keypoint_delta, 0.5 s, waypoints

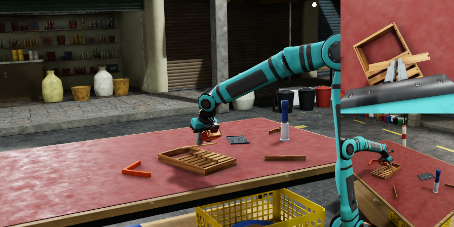R 108 447 1662, -20 89 40, 91 3 40, 7. Base. Camera 532, -1 19 98, 100 5 0

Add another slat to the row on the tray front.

R468534495465482505447482509 B500500500
